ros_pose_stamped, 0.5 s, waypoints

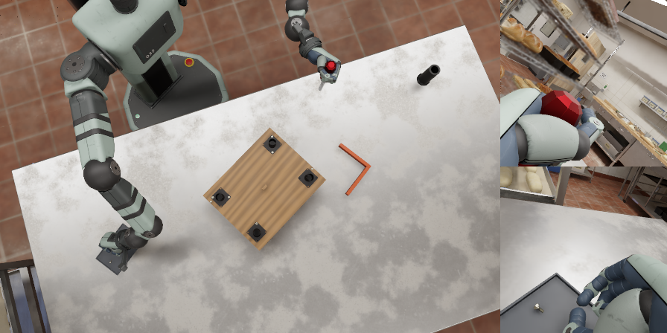R 408 -592 34, 18 -45 -87, -94 -33 -3, 0, tips 14 31 90, 15 48 92, 5 36 62, -8 34 55. L 604 195 373, 57 -82 9, -82 -57 -8, 0, tips 31 -55 86, 16 -29 60, 4 -28 60, -7 -25 56. Base. Camera 704 -225 1418, -10 11 -99, 75 66 0
right_pose: {position: {x: 0.4077, y: -0.5924, z: 0.0342}, orientation: {x: 0.787, y: -0.563, z: 0.213, w: 0.134}}
right_gripper: {position: 0.0000}
right_thumb: {thumb_x: 0.0143, thumb_y: 0.0311, thumb_z: 0.0899}
right_index: {index_x: 0.0153, index_y: 0.0485, index_z: 0.0918}
right_middle: {middle_x: 0.0054, middle_y: 0.0365, middle_z: 0.0622}
right_ring: {ring_x: -0.0080, ring_y: 0.0339, ring_z: 0.0552}
left_pose: {position: {x: 0.6040, y: 0.1945, z: 0.3726}, orientation: {x: 0.585, y: -0.338, z: 0.666, w: 0.316}}
left_gripper: {position: 0.0000}
left_thumb: {thumb_x: 0.0307, thumb_y: -0.0547, thumb_z: 0.0857}
left_index: {index_x: 0.0165, index_y: -0.0290, index_z: 0.0604}
left_middle: {middle_x: 0.0045, middle_y: -0.0278, middle_z: 0.0599}
left_ring: {ring_x: -0.0073, ring_y: -0.0251, ring_z: 0.0557}
base: {forward: 0.0000, left: 0.0000, turn_left: 0.000}

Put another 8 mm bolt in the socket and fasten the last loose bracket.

right_pose: {position: {x: 0.4115, y: -0.6027, z: 0.0283}, orientation: {x: 0.790, y: -0.559, z: 0.213, w: 0.133}}
right_index: {index_x: 0.0153, index_y: 0.0484, index_z: 0.0917}
right_middle: {middle_x: 0.0054, middle_y: 0.0368, middle_z: 0.0616}
right_ring: {ring_x: -0.0080, ring_y: 0.0338, ring_z: 0.0549}
left_pose: {position: {x: 0.6039, y: 0.1944, z: 0.3730}, orientation: {x: 0.586, y: -0.339, z: 0.665, w: 0.315}}
left_thumb: {thumb_x: 0.0282, thumb_y: -0.0591, thumb_z: 0.0829}
left_index: {index_x: 0.0181, index_y: -0.0380, index_z: 0.0454}
left_middle: {middle_x: 0.0040, middle_y: -0.0378, middle_z: 0.0489}
left_ring: {ring_x: -0.0083, ring_y: -0.0351, ring_z: 0.0427}
base: {forward: -0.0001, left: -0.0002, turn_left: 0.000}
